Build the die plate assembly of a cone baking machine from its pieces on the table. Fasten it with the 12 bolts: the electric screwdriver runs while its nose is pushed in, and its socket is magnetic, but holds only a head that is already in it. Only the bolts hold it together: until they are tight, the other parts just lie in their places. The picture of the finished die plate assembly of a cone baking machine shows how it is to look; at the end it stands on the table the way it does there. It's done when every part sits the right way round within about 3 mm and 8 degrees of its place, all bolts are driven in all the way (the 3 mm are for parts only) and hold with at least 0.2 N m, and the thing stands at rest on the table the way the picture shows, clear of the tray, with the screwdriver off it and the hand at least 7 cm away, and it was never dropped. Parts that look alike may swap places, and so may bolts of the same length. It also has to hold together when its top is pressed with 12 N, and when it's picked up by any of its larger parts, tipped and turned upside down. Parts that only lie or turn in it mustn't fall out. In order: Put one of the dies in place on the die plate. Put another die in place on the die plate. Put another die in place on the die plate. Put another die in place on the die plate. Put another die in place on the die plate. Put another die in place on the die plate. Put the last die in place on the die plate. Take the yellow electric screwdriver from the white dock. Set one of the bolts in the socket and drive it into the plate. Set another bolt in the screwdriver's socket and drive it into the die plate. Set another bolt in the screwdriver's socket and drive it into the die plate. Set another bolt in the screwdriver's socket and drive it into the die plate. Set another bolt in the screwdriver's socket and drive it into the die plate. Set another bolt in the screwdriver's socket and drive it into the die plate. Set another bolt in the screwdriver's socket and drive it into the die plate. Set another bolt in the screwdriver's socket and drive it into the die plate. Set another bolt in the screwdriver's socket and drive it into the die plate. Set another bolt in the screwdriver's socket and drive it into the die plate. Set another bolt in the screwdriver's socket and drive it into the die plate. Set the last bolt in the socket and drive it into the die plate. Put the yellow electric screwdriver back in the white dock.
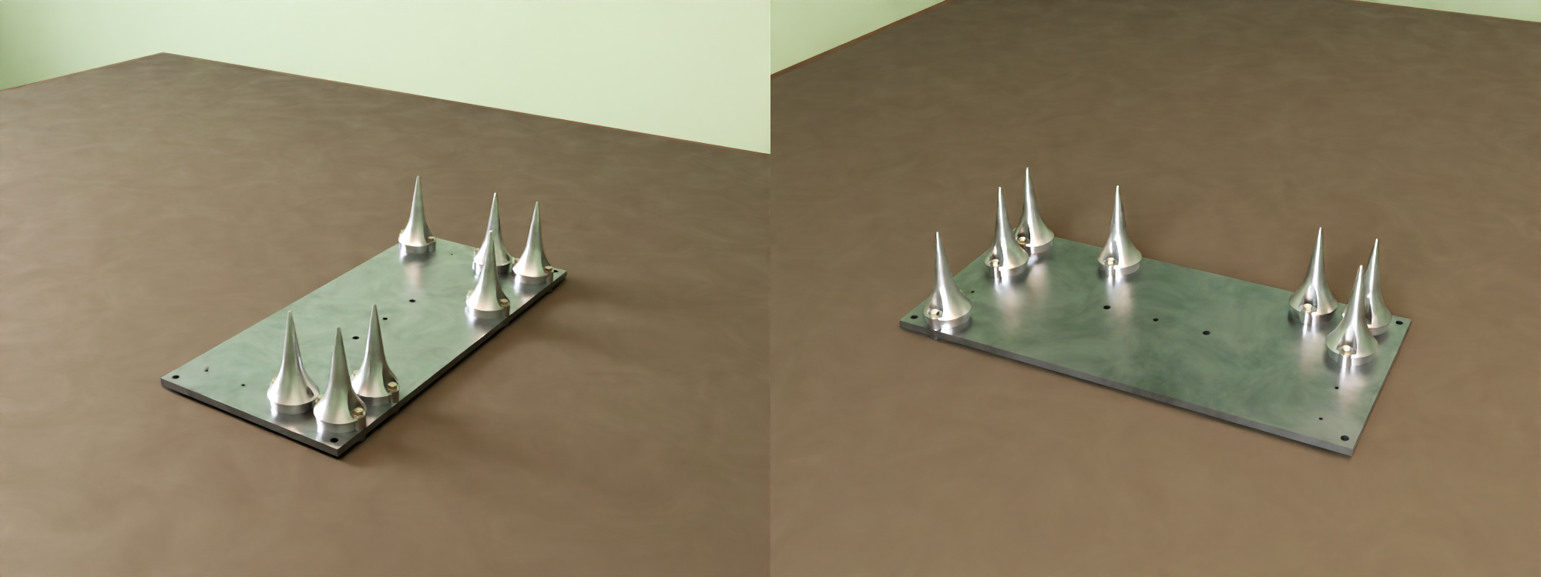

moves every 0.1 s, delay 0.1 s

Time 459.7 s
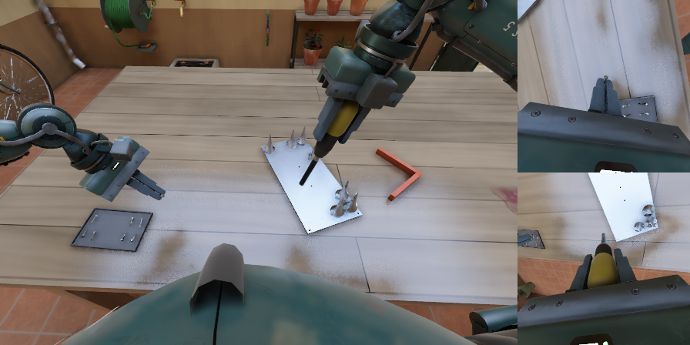C548 R522567325472596498595528511035e604542301 L446602322547588506462527411002e370546263

R448492500497500518500 L543483500482474483500
R451491502498500517500 L536482502485479486500
R456492502498500515500 L528483502488484489500
R466493501499500511500 L520486502492490493500
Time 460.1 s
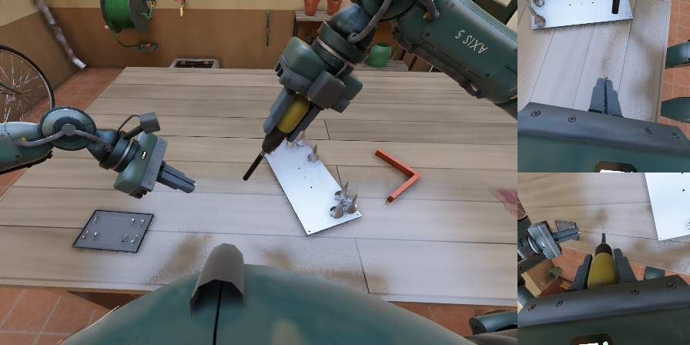C548 R500564325449586495586551510035e595546307 L464596322564576507503507400002e373548268

R476495501499500508500e491502506 L511490501
R487497501500500505500 L505494501499499499500e501499503
hold
R499498500 L501498500
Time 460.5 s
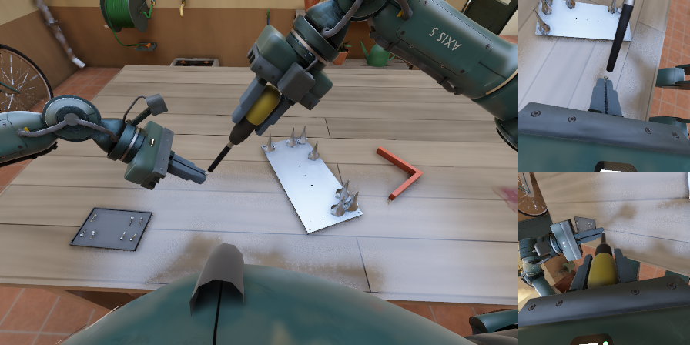C548 R489559325440579494579561509035e591545310 L469589323568573508512499401002e374546270

L500501499
hold
hold
hold
hold
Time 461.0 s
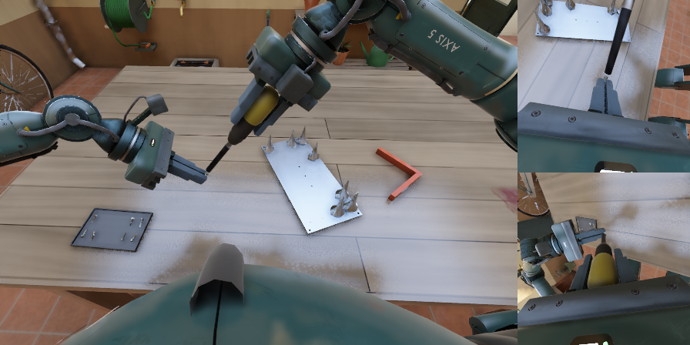C548 R489560325439579494579561509035e591546310 L470589323568573508512499401002e374546271

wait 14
L501499500
L501497500500500499500
L501496499
L501495499
L502495500
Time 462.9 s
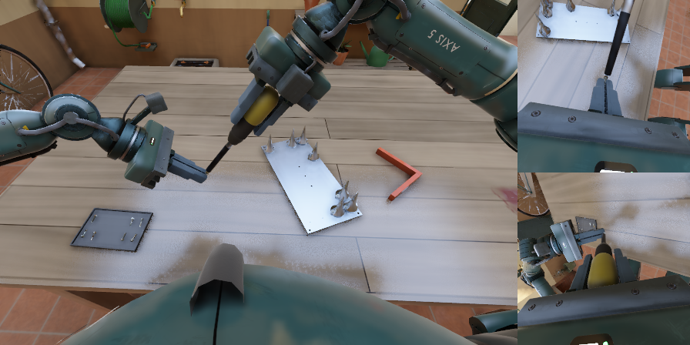C548 R489560325439579494579561509035e591546310 L470588323569572508512499401002e374546270

L503495500
L503495500
L504494500
L505494500
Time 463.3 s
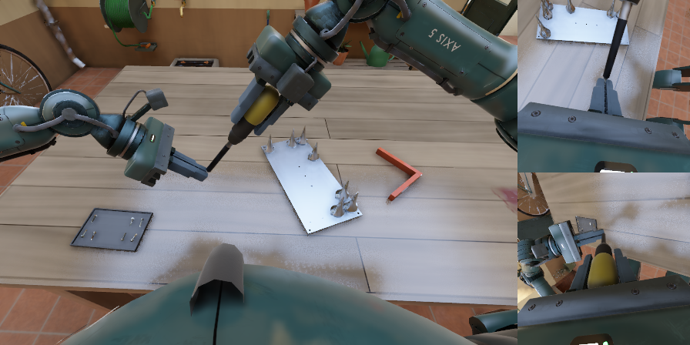C548 R489559325439579494579561509035e591546310 L471587323568572508512499401002e374545271

L505494500
L505493501
L505493501
R498502500500501501500
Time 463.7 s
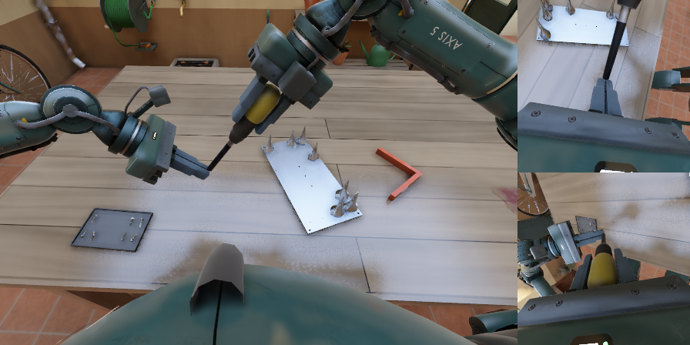C548 R489559326439579494579561509035e591545310 L472586323568573508512499401001e375545272

L503496500
L502498500
L501499500
L500499500
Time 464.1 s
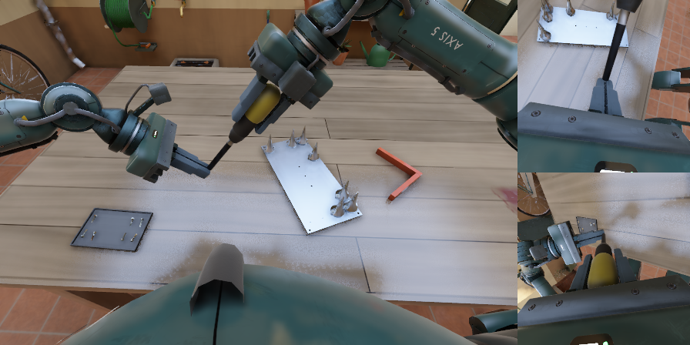C548 R489559326439579494578562509035e591545310 L472585323568573508512499401002e375545272

L500499500
L500499499
L500499499
L500500499
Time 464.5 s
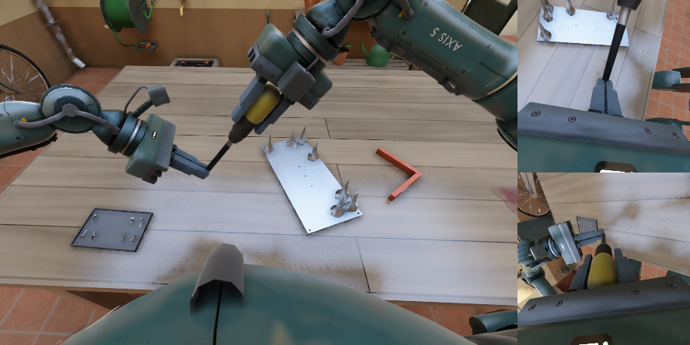C548 R489559326438579494578562509035e591546310 L471586323568573508512499401002e374545272

L500500500
L500500500
L499500500
hold
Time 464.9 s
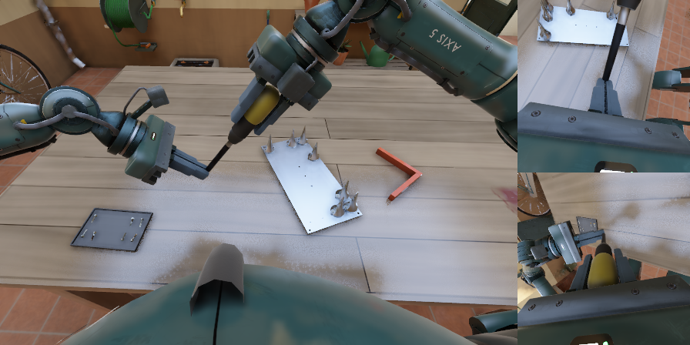C548 R489559326438579494578562509035e591546310 L471586323569572508512499401002e374545271

hold
hold
hold
hold
hold
hold
hold
hold
hold
hold
R500500500
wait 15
L501500500500500500514
L501500500500500500507
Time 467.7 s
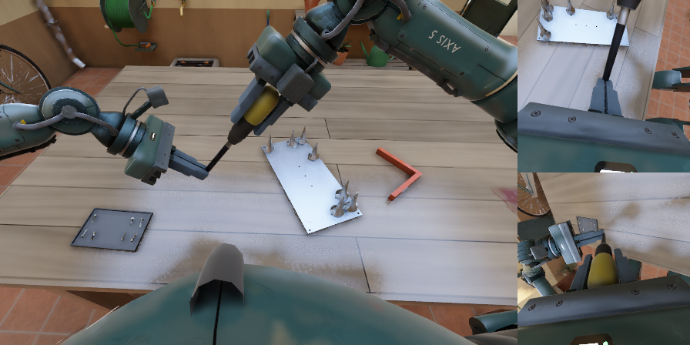C548 R489560326438578494578562509035e591546310 L471586323569572508512499401002e374545271

L500500500
hold
R501499500
R504496500500500500500 L497501499500499500500
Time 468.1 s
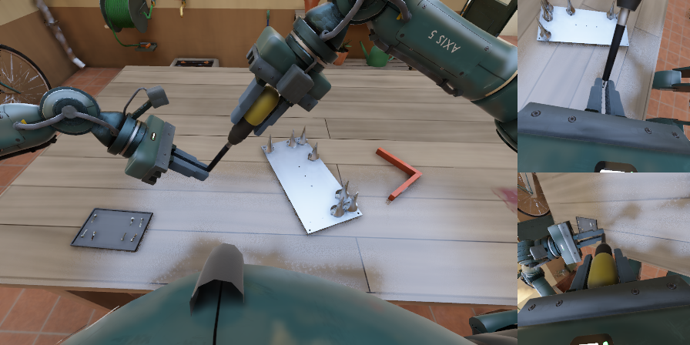C548 R489560326439579494578562509035e591546310 L471586323569572508512499401007e374545271

R509494501500500499500 L492503499499498501500
R518493501501500496500 L486506497495495503500
R528494501501500494500 L481510496492492505500
R539495500501500490500 L476513495489488508500
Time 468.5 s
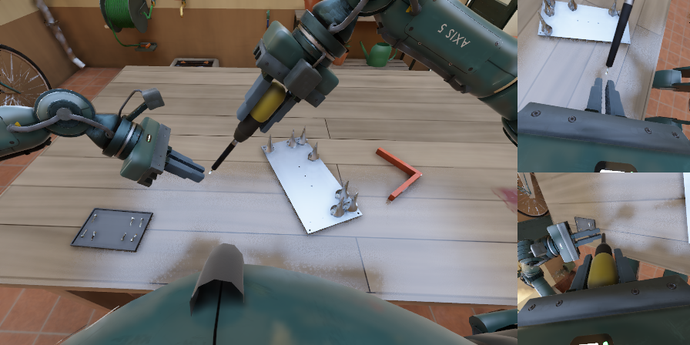C548 R493558326441580495580559509035e593545309 L468587322567574508516497401007e373545269

R546499501502500487500 L473516495486485510500
R551503501502500485500 L471517494484482512500
R554505501502500484500 L470518494484480513500
R556506500502500483500 L471518493485478513500
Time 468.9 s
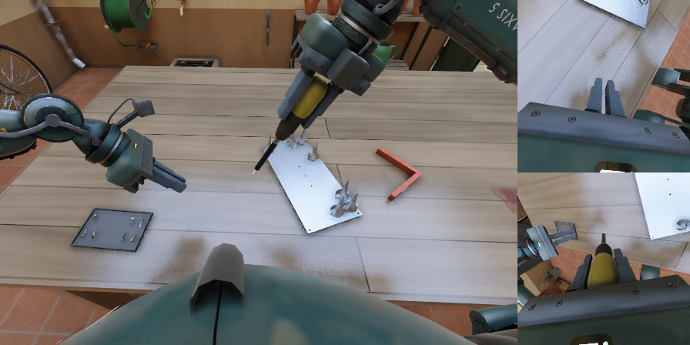C548 R514559326458591497590542510035e603540302 L456594320553585506541481411007e371542265

R556506500503500482500 L471518493486477513500e498492496
R556506500503500482500 L471518493488477513500
R554506500502500483500 L471518493489477514500
R549510500501500485500e516496481 L471518493490477514500
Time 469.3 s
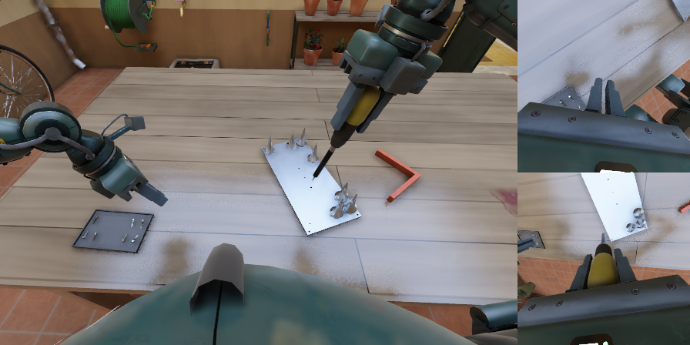C548 R534563326478598500597521511035e609539296 L445603318537593504568476431007e370542264

R542513500502500487500 L470516494491476514500e499497499
R531517500501500490500 L470517493493475514500
R520521501501500494500 L471516493494476514500
R509527501500500497500 L474518494495478512500
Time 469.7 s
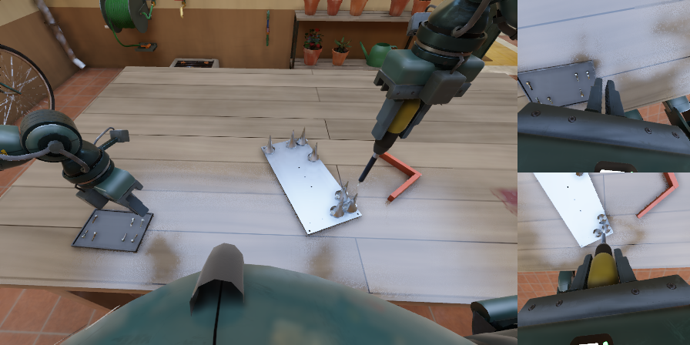C548 R552568326497600502599503511035e615537288 L433609315517599501591485462007e369540263

R503527500 L479518496497481510500
R501524500 L485516497498487508500
R500520500 L490514498499492506500
R500514500 L495510499500496503500
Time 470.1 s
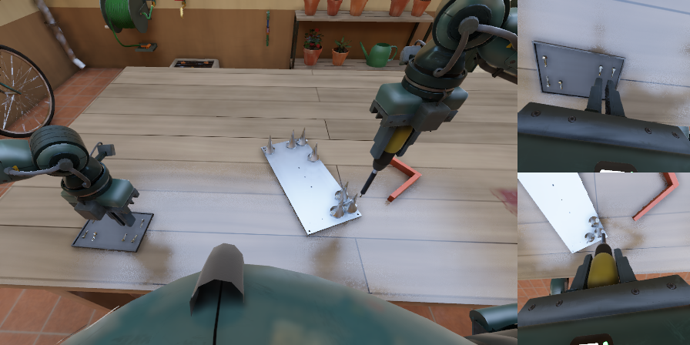C548 R555580326499600502599500511035e617541285 L424616313502600498599498488007e370542264

R499508499 L498506500
L500503500
hold
R500499500
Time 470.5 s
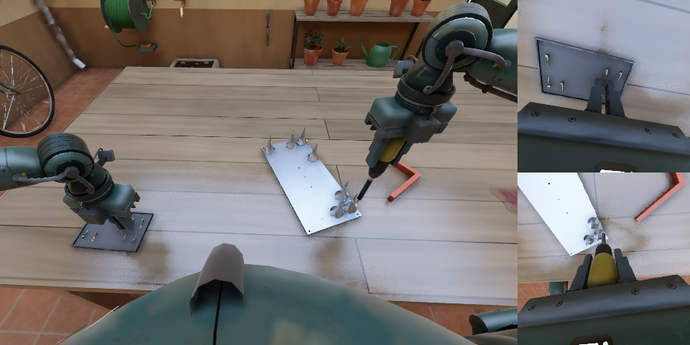C548 R554584326499600502599500511035e618542285 L423620313499600498600500492007e370543264

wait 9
R499500500
R499501500
R499502500
R499503499
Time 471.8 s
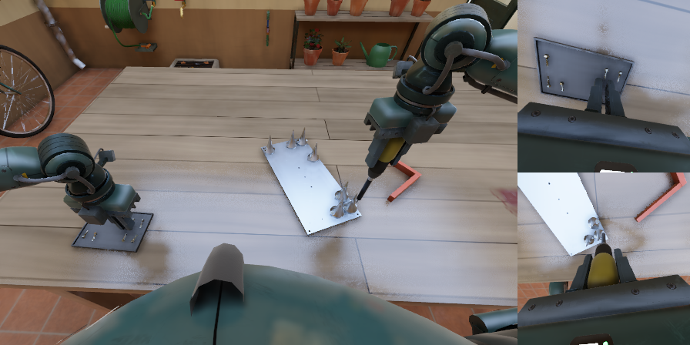C548 R554584326499600502599500511035e618542285 L423619313499600498600500491007e370543264

R499503499
R500503499
R500503500
R500503500
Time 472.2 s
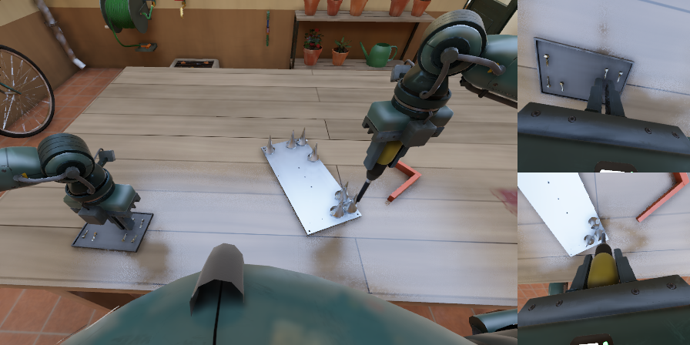C548 R554586326499600502599500511035e618543285 L423619313499600498600500491007e370543264

R500503500
R500504500
R500503500
R500502500
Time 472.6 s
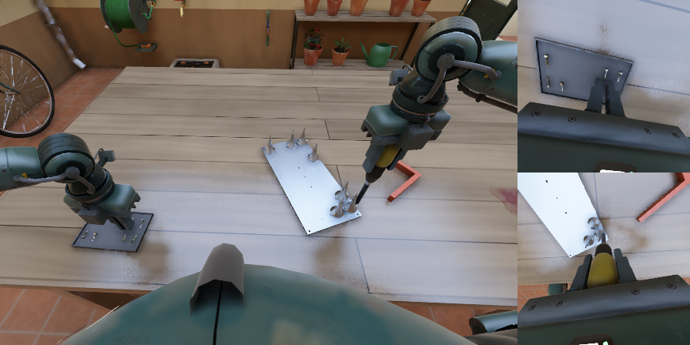C548 R554588326499600502599500511035e618543285 L423619313499600498600500491007e370543264

R500501500
R500501500
hold
hold
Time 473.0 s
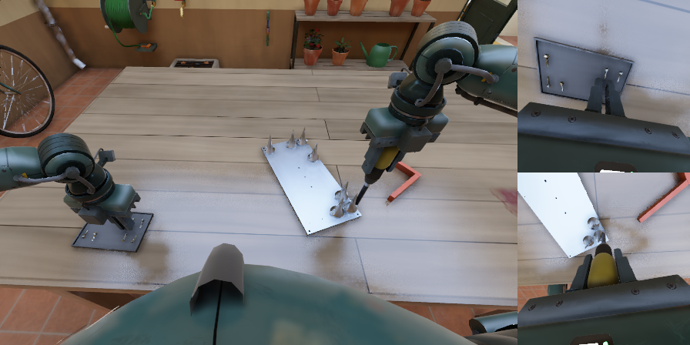C548 R554589326499600502599500511035e618544284 L423619313499600498600500491007e370543264

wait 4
R500501500
R500502500
R500503500
R500504500
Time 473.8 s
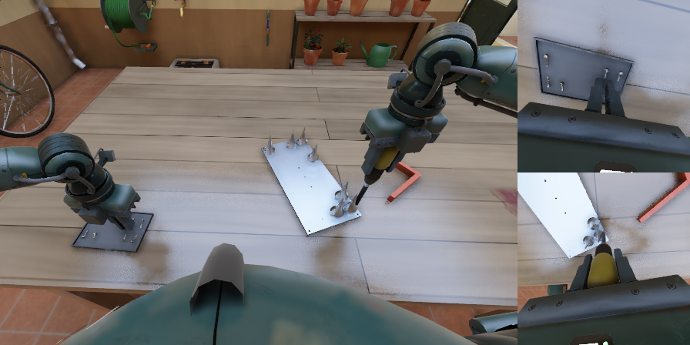C548 R554589326499600502599500511035e618544285 L423619313499600498600500491007e370543264

R500504500
R500504500
R500504500 L500500500
R500504500
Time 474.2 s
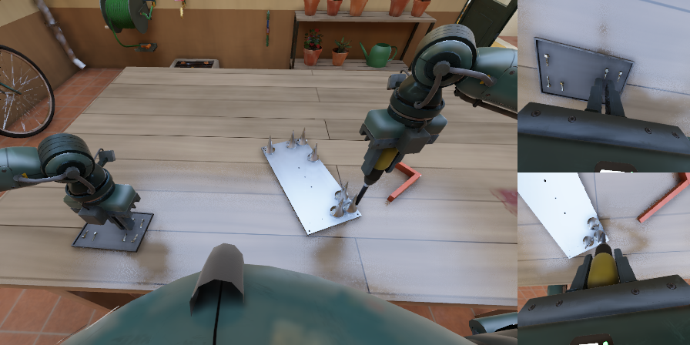C548 R554589326499600502599500511035e618544285 L423620313499600498600500491007e370543264

R500504500
hold
R500505500
hold
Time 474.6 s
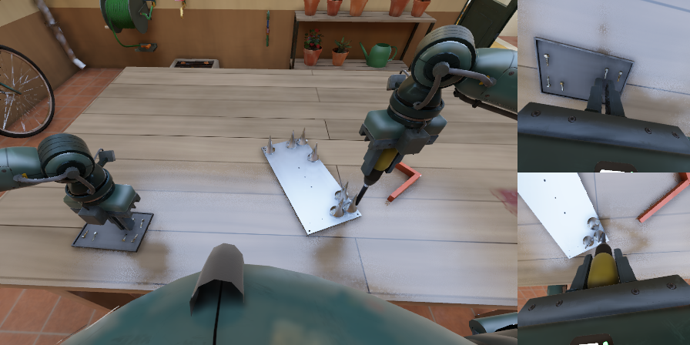C548 R554590326499600502599500511035e618544285 L423620313499600498600500491007e370543264

hold
R500503500500500500500
hold
R500504500e498513501
